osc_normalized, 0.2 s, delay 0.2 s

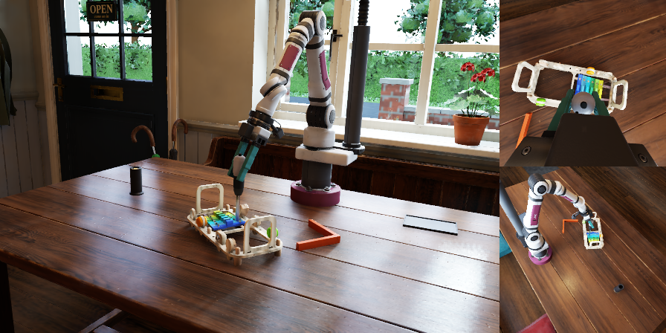R 411 -76 167, 39 -21 -90, -45 -89 2, 35. Camera 1375 488 471, -85 -46 -24, -49 87 3

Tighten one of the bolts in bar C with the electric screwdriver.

[0.020, 0.058, -0.002, -0.087, 0.021, -0.006, 0.98]
